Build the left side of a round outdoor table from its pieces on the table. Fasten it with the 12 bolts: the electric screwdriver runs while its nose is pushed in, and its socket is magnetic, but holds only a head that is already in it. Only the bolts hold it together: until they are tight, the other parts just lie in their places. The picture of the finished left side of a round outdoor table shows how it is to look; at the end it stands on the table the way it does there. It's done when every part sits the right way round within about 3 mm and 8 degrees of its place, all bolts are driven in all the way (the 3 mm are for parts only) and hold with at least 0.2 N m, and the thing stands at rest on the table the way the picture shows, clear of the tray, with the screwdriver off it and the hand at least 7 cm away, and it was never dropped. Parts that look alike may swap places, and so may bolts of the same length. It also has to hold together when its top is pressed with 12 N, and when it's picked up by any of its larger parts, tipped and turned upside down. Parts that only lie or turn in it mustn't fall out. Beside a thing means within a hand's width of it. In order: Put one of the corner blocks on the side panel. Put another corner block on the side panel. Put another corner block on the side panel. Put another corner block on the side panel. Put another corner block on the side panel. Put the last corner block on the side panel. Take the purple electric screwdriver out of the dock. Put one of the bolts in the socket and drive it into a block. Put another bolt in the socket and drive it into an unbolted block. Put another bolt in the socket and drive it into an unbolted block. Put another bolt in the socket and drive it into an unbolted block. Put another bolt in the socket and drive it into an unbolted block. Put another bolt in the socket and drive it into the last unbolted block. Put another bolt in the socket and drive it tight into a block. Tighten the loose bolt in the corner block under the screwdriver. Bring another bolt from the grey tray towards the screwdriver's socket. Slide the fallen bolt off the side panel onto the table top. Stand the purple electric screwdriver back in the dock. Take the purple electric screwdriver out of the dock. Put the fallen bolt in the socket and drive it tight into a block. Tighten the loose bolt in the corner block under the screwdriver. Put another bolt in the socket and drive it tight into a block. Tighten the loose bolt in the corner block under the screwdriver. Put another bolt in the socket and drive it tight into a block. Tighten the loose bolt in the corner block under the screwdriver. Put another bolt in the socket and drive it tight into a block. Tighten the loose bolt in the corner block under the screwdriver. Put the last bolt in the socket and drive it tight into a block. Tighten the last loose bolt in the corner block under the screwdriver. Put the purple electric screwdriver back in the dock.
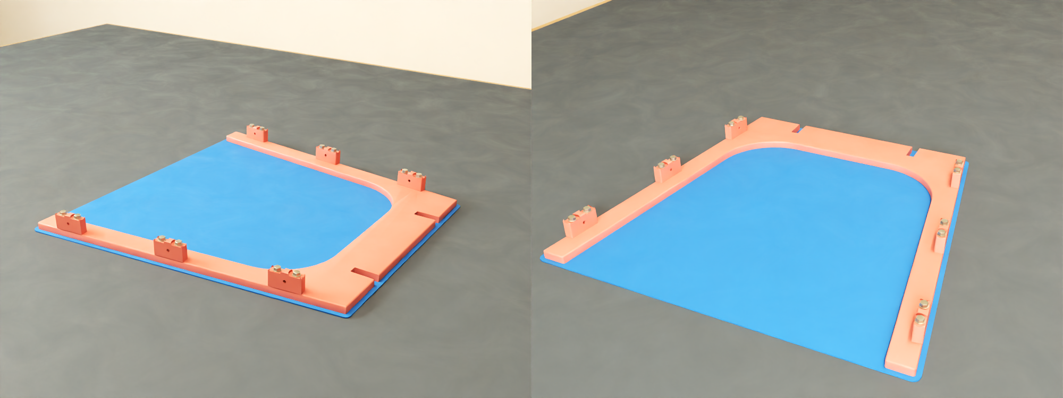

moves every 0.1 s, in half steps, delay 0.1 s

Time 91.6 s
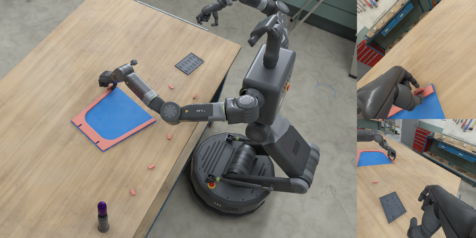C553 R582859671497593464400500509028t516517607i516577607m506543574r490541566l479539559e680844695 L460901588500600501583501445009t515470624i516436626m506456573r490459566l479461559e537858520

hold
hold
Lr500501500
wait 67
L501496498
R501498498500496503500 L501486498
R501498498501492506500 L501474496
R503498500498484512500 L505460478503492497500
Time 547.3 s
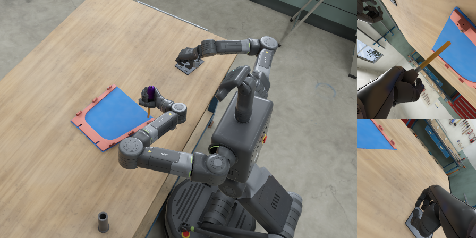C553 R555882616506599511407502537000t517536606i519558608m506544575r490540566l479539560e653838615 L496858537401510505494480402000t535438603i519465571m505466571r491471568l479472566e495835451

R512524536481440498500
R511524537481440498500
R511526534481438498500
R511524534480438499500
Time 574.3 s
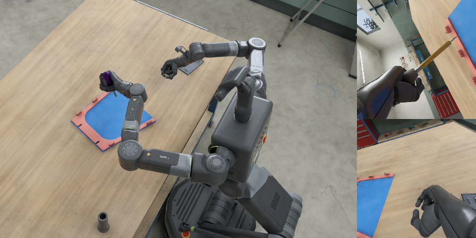C553 R532885597464573442448535578000t518536606i519558608m506543574r490540565l479540559e641844618 L448855551404528493508502400000t535438603i520465571m505466571r491471568l479472566e496838452

R564500583519556477500 L422508555476526519500
R563502585519556477500 L431508550479522519500
R563504585518556478500 L450514536483518515500
R565504584518556478500 L472522521491512508500
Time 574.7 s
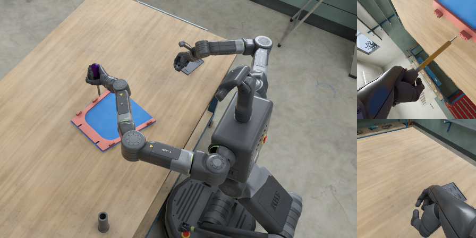C553 R543886613458584465481530593000t517536606i519558608m506543574r490540566l479539560e647840617 L434855562401516503495487401000t535438603i520465571m505466571r491471567l479472566e498836462

R565504584519556477500 L488524508e506508518
R563502585517556475500 L499520502
R560504588517558475500 L501510498i501492485r499487483
R560504588517558475500e471508507 L501506498
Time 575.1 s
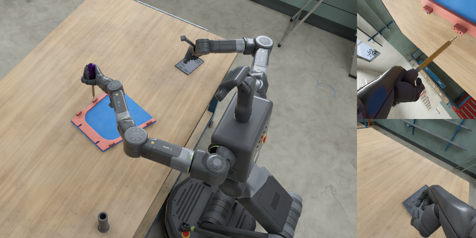C553 R557887634464593494527516595000t517536606i519558608m506543574r490540566l479539560e647840617 L428860566401510509489481402000t535438603i520465571m505466571r491471567l479472566e499838466

R555514581518552478500 L501502498498500499500
R543530564514540483500
R528544541509528486500
R516546518
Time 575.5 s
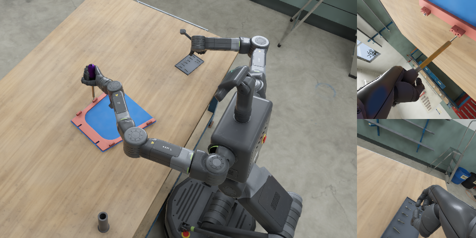C553 R568889649477596513556502583000t517536606i519558608m506543574r490540566l479539560e642842618 L428862567401510509489480403000t535438603i520464571m505466571r491470568l479472566e499838466

R505536504 L501496496
R501524498 Lm501489485
R500512497
R501506496
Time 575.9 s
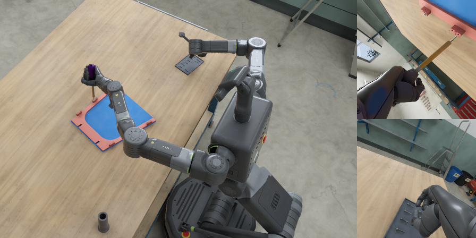C553 R571898654483597517564497577000t517536606i519558608m506543574r490540566l479539560e640844618 L428862566401510509489480403000t535438603i520464571m506466571r491470568l479472566e499838466

hold
hold
Lm500489485
hold
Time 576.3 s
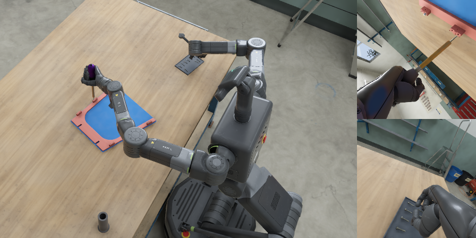C553 R571899653483597517563497577000t517536606i519558608m506543574r490540566l479539560e640844618 L428861566401510509489480403000t535438603i520464571m506466571r491470568l479472566e499838466

hold
Lr498487483
Lm499489485
hold
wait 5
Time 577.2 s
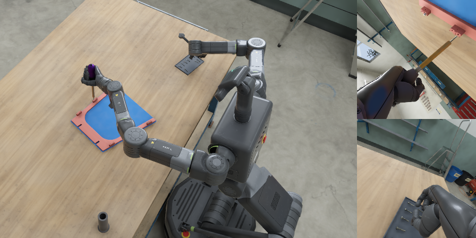C553 R571899653483597517563497577000t517536606i519558608m506543574r490540566l479539560e640844618 L428862566401510509489480403000t535438603i520464571m505466571r491471568l479472566e499838466

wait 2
Ll499489483
hold
Lm500489485
hold
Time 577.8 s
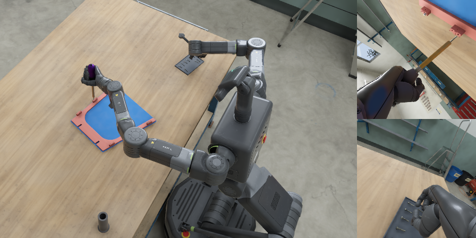C553 R571899653483597517563497577000t517536606i519558608m506543574r490540566l479539560e640844618 L428862566401510509489480403000t535438603i520464571m505466571r491470568l479472566e499838466

hold
hold
hold
Lr499487483
hold
Lm501489484
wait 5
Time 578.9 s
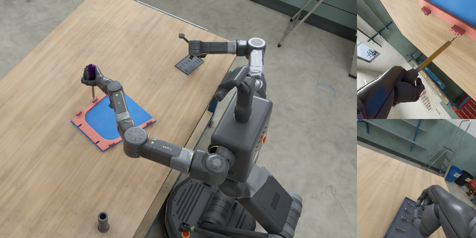C553 R571899653483597517563497577000t517536606i519558608m506543574r490540566l479539560e640844618 L428862566401510509489480403000t535438603i520464571m506466571r491470568l479472566e499838466

L503498497501500498500m500489485
hold
L501500496503500500500
L501502496
L503506497m499489485
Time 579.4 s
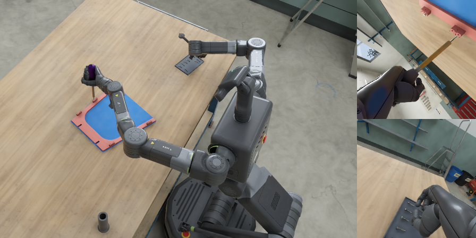C553 R571899653483597517563497577000t517536606i519558608m506543574r490540566l479539560e640844618 L428862566401510509489481402000t535438603i520464571m506466571r491470568l479472566e499839466

L503504497
L501502498
L501502498
L501502498
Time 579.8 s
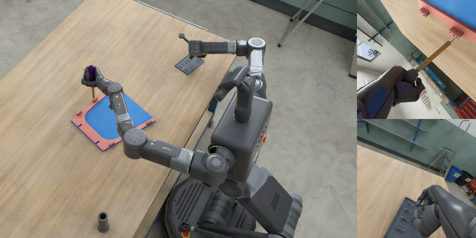C553 R571899653483597517563497577000t517536606i519558608m506543574r490540566l479539560e640844618 L428863566401510509489481402000t535438603i520464571m505466571r491470568l479472566e499840465

L501500496l498490482
L501502496
L502504494
L501504496l499489482
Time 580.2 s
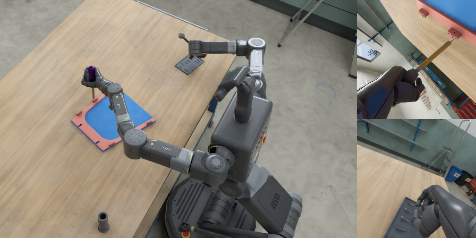C553 R571899653483597517563497577000t517536606i519558608m506543574r490540566l479539560e640844618 L428864566401510509489481402000t535438603i520464571m505466571r491470568l479472566e499841466

L501504496
L500504497m500489484r498487483
hold
L500498497
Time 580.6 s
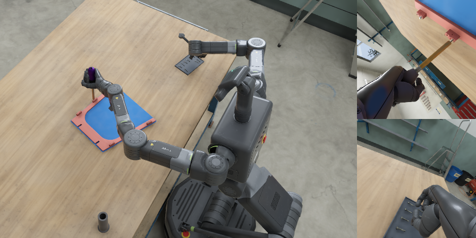C553 R571899653483597517563497577000t517536606i519558608m506543574r490540566l479539560e640844618 L428866566401510509489481402000t535438603i520464571m505466571r491470568l479472566e499842466

L501498498
L501500498
L503500497
L503500497
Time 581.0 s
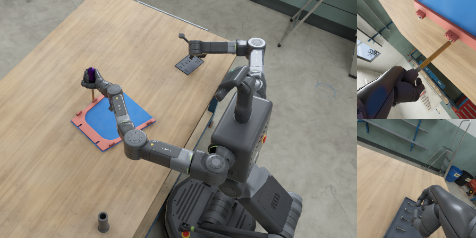C553 R571899653483597517563497577000t517536606i519558608m506543574r490540566l479539560e640844618 L428866566401510509489481402000t535438603i520464571m505466571r491470568l479472566e500843466

L501502498
Lm501489485
L503496497
L503496497
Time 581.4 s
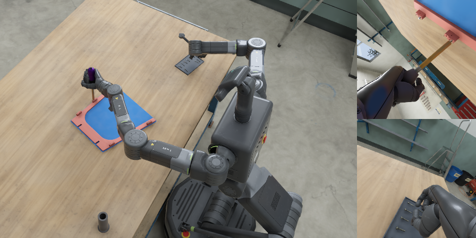C553 R571899653483597517563497577000t517536606i519558608m506543574r490540566l479539560e640844618 L428867566401510509489481402000t535438603i520465571m505466571r491470568l479472566e500843466

hold
hold
hold
Lr499487483
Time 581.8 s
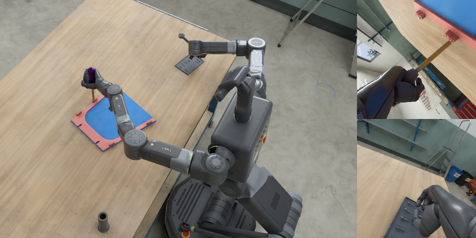C553 R571899653483597517563497577000t517536606i519558608m506543574r490540566l479539560e640844618 L428867566401510509489481402000t535438603i520464571m506466571r491470568l479472566e500843466

Lm500489485
Ll499489482
L501498498
L500502497500500500500
L501506496500500503500
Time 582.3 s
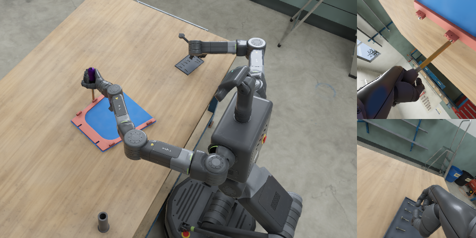C553 R571899653483597517563497577000t517536606i519558608m506543574r490540566l479539560e640844618 L428867566401510509489481402000t535438603i520464571m506466571r491470568l479472566e500843466

L501508496
Lm499489485
L498506496
hold
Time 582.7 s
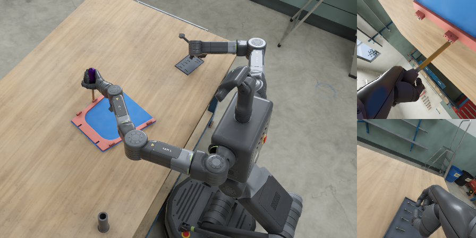C553 R571899653483597517563497577000t517536606i519558608m506543574r490540566l479539560e640844618 L428867566401509509489482402000t535438603i520465571m506466571r491470568l479472566e500843466

hold
hold
L499504494
hold
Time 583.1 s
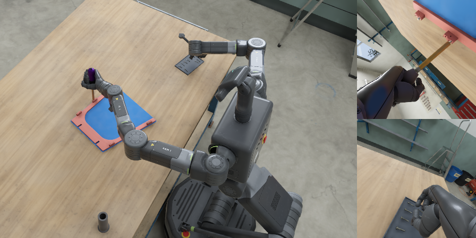C553 R571899653483597517563497577000t517536606i519558608m506543574r490540566l479539560e640845618 L428867566401510509489482402000t535438603i520465571m505466571r491470568l479472566e500843466

hold
L501504496m500489484
L504504495
hold
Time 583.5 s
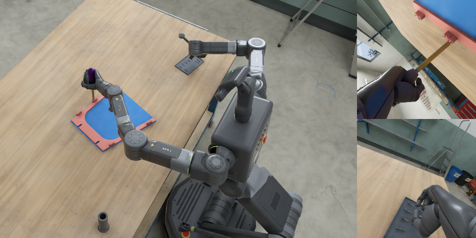C553 R571899653483597517563497577000t517536606i519558608m506543574r490540566l479539560e640845618 L428867566401510509489482402000t535438603i520464571m505466571r491470568l479472566e500843466

L503504497
L501504498m501489485
hold
L501504498
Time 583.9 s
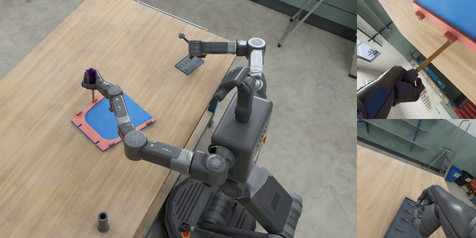C553 R571899653483597517563497577000t517536606i519558608m506543574r490540566l479539560e640844618 L428867566401509509490482402000t535438603i520464571m505466571r491470568l479472566e500844466

L500504500
hold
hold
L500502497
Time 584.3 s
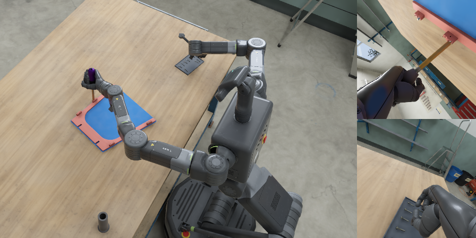C553 R571899653483597517563497577000t517536606i519558608m506543574r490540566l479539560e640844618 L428868566401510509490481402000t535438603i520465571m506466571r491470567l479472566e500844466

hold
hold
L501504496m500489485l499489481
hold
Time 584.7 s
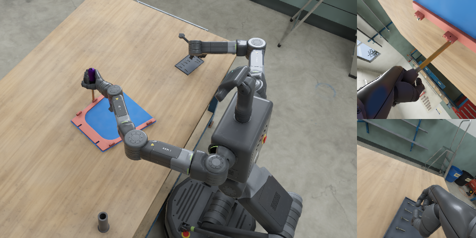C553 R571899653483597517563497577000t517536606i519558608m506543574r490540566l479539560e640845618 L428868566401510509489481402000t535438603i520465571m506466571r491470568l479472566e500843466

hold
hold
hold
hold
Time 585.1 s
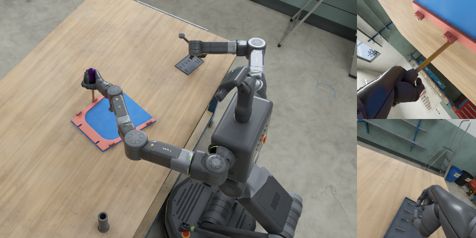C553 R571899653483597517563497577000t517536606i519558608m506543574r490540566l479539560e640844618 L428868566401510509489481402000t535438603i520465571m506466571r491470567l479472566e500844466

hold
Lm499489485l499489482
hold
hold
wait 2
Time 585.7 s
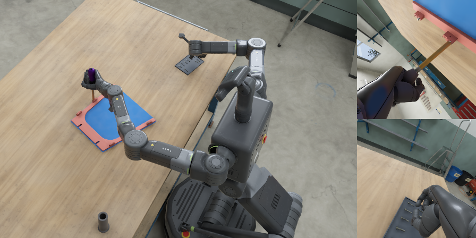C553 R571899653483597517563497577000t517536606i519558608m506543574r490540566l479539560e640844618 L428868566401510509489481402000t535438603i520465571m505466571r491470567l479472566e500844466

hold
hold
Lm500489484
hold
hold
Lr498487483
Lm501489485
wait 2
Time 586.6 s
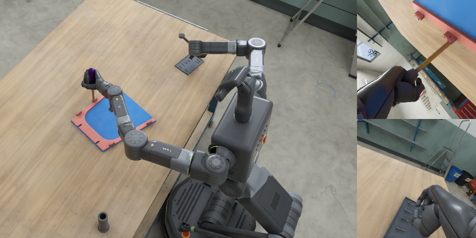C553 R571899653483597517563497577000t517536606i519558608m506543574r490540566l479539560e640844618 L428868566401510509489481402000t535438603i520465571m506466571r491471567l479472566e500844466

hold
L500502497
L501500496500498500500
L499498494500494500500r499487483
L502496494500494500500
L503494497500494500500
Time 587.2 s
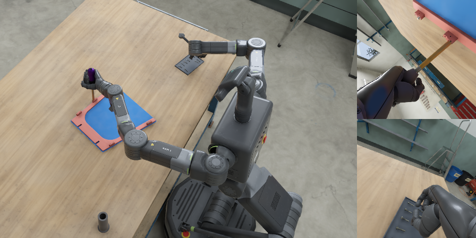C553 R571899653483597517563497577000t517536606i519558608m506543574r490540566l479539560e640845618 L428867566401510507491481402000t535438603i520465571m506466571r491471567l479472566e500843466

L503492497m500489485
L501490498
L503486497
L503484497
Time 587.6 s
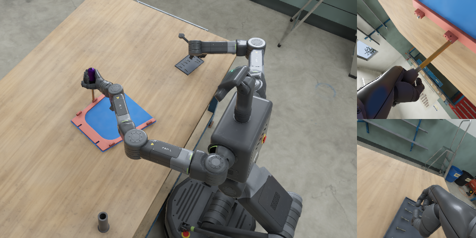C553 R571899653483597517563497577000t517536606i519558608m506543574r490540566l479539560e640844618 L428867566401510505493481402000t535438603i520465571m506466571r491470567l479472566e500843467

hold
L500494497500500497500
Lm499489485
hold
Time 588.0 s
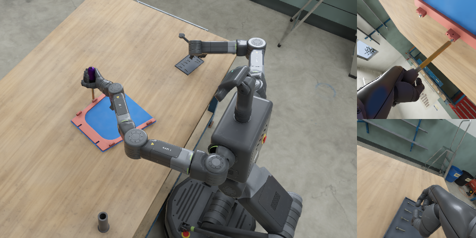C553 R571899653483597517564497577000t517536606i519558608m506543574r490540566l479539560e640844618 L428866566401510505493481402000t535438603i520465571m506466571r491470567l479472566e500842467

L503496497
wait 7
Lm500489484
hold
hold
hold
hold
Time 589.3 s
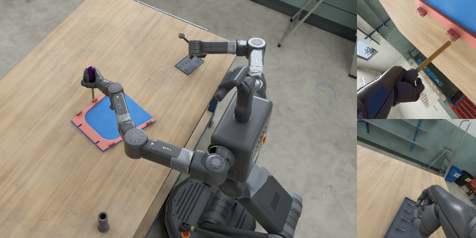C553 R571899653483597517563497577000t517536606i519558608m506543574r490540566l479539560e640844618 L428865566401510505493481402000t535438603i520465571m506466571r491470568l479472566e500842467

hold
hold
hold
Lm501489485
Ll499489483
hold
hold
hold
Lm500489485r498487483
hold
hold
hold
hold
Lm499489485
hold
hold
hold
hold
Ll499489482
hold
Lr499487483
Lm500489485
hold
hold
hold
hold
hold
hold
hold
Lm501489484
hold
hold
hold
hold
hold
Lm500489485
hold
hold
hold
hold
Lm499489485
hold
hold
hold
hold
hold
hold
hold
hold
Ll498490482
Lm500489485
Lr498487483
Ll499489482
hold
hold
hold
hold
hold
hold
Lm501489484
hold
hold
Lr499487483
Ll499489482
hold
Lm500489485
hold
hold
hold
hold
Lm499489485
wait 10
Lm500489485r498487483
hold
Li502492486
hold
hold
hold
hold
hold
hold
Li501492486
Lm501489484
hold
Lr499487483
hold
hold
hold
Lm500489485
hold
hold
hold
Lm499489485
hold
hold
hold
Li501492485
hold
hold
hold
hold
hold
hold
Lm500489485r498487483
hold
hold
hold
hold
hold
hold
hold
Lm501489484
hold
hold
hold
R498500499 Lr499487483
R494508501
R490514502 Lm500489485
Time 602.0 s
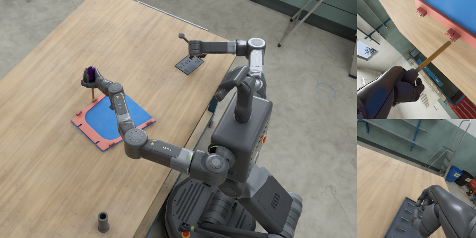C553 R570900653483597517563497577000t517536606i519558608m506543574r490540566l479539560e640844618 L428865566401510505493481402000t535438603i520464571m506466571r491470567l479472566e500842467

R489516504
R491514505
R495508503
R497504500
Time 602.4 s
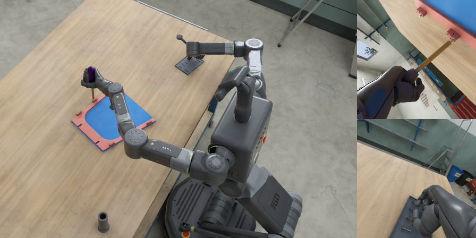C553 R568903655483597517564497577000t517536606i519558608m506543574r490540566l479539560e638846618 L428866566401510505493481402000t535438603i520464571m506466571r491470567l479472566e500842467

hold
R500502500 Lm499489485
R500506500
R501510498
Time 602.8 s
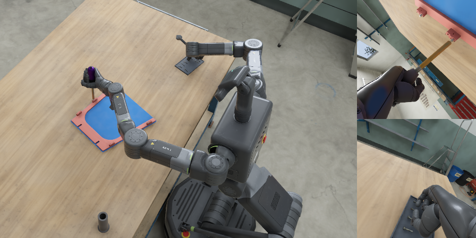C553 R568904655483597517563497577000t517536606i519558608m506543574r490540566l479539560e637847618 L428865566401510505493481402000t535438603i520464571m505466571r491470567l479472566e500842467

R501510496
R501508496
R500508497
R501508498
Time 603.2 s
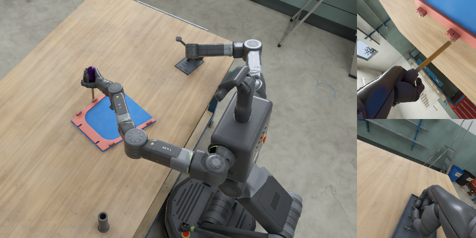C553 R568907655483597517563497577000t517536606i519558608m506543574r490540566l479539560e637848618 L428865566401510505493481402000t535438603i520464571m505466571r491470567l479472566e500842467

R501510498
R501512498
R501514498t500500501 Lm500489485
R500516497t500501500i500499500m500500499l500500499
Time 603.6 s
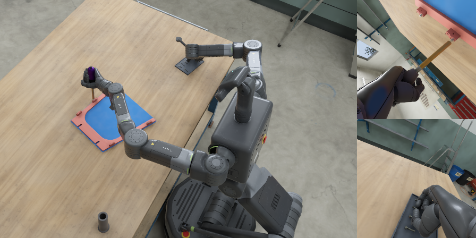C553 R568908655483597518564497577000t518537605i519557607m506543574r490540566l479539560e637848618 L428865565401510505493481402000t535438603i520464571m505466571r491470567l479472566e500842467

Rt500503499i500497499m500500497r500500498l500500498
Rt501505498i501495498r500500497l500500497
Rt501509496i502492497m500500497
Ri501493497m500500497r500500497l501500497 Lr498487483
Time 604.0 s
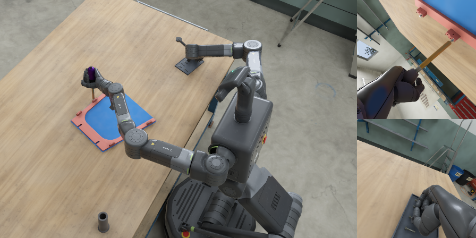C553 R568908656483597518564497577000t518540604i519554605m506543572r490540564l479540558e636848618 L428866566401510505493481402000t535438603i520464571m505466571r491470567l479472566e500842467

Rt500506497i500494498m500500497r500500497
Rt501511494i501490495m500500497l500500498
Rt502514491i503487493m500500497r500500497l500500498
Rt502515491i503486492m500500497l500500498 Lm501489484
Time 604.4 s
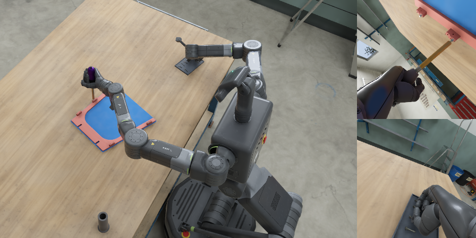C553 R568908656483597519564496577000t518541605i519554606m506544568r490540561l479540555e636848618 L428866566401510505493481402000t535438603i520464571m505466571r491470567l479472566e500842467

Rm500500497r500501497l500501498
Rm500500497l500501498
Rt502515490
Rm500501498r499501498l500501498
hold
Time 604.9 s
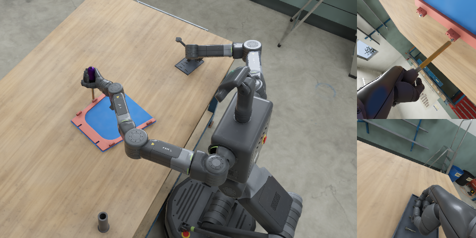C553 R568908656483597519564496577000t518541605i519554606m507544564r490541557l479541552e636848618 L428865566401510505493481402000t535438603i520464571m506466571r491470567l479472566e500842467

Rr499501499 Lm500489485
Rr500502499 Li502492486r499487483
Ll498490481
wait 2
Ll499489482
Lm499489485
R501508496
R501500496
R501492496
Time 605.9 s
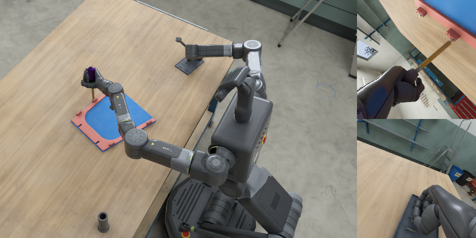C553 R568908656483597519564496577000t518541605i519554606m507545563r490543556l478541551e636848618 L428865566401510505493481402000t536438603i520464571m505466571r491470567l479472566e500842467

R499484494
R501478496i503485490 Li501492485
R501476496
R503484497
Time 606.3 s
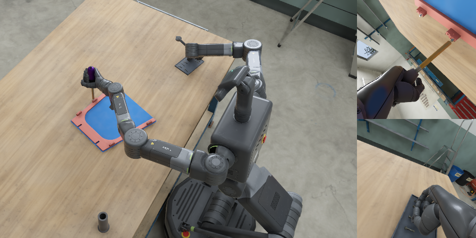C553 R568906655483597517563497577000t519541605i519554607m507545563r490543556l478541551e637848618 L428865566401510505493481402000t536438603i520464571m505466571r491470567l479472566e500842467

hold
R501496498
Lm500489485
Lr498487483
hold
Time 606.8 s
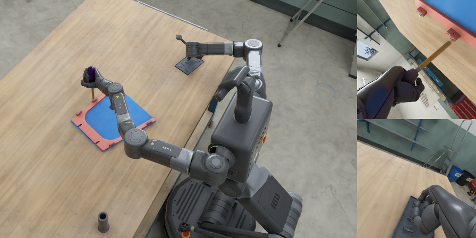C553 R568904655483597517563497577000t519541605i519554607m507545563r490543556l478541551e637847618 L428865566401510505493481402000t535438603i520465571m505466571r491470567l479472566e500842467

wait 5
Ll500489482
hold
hold
Ll499489482
R501486498t501515490
R500474497500498500500 Lm501489485r499487483
R493462487497492503500
R484458469495484506500
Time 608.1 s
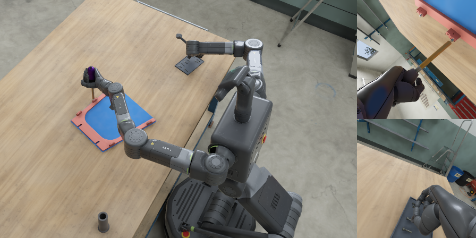C553 R568901655483597517563498578000t519541605i519554607m507545563r490543556l478541551e637847618 L428865566401510505493481402000t535438603i520465571m506466571r491470567l479472566e500842467

R469460443490470512500
R455466422486456517500
R447472413484450520500i503485489
R446478412484448520500 Lm500489485
